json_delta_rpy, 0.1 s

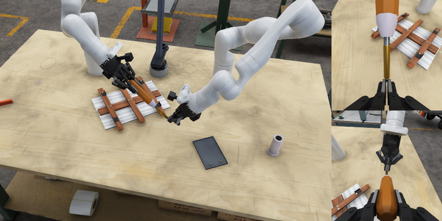R 400 -5 240, 7 70 -71, 100 -4 6, 30. L 418 156 110, -13 -60 -79, -99 15 5, 2. Camera 1254 307 1014, -69 -15 -71, -21 98 0

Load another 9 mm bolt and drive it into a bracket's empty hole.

{"right": {"position": {"x": -0.2, "y": 1.5, "z": -0.6}, "grip": 0.00}, "left": {"position": {"x": -0.1, "y": 0.0, "z": -0.4}}}
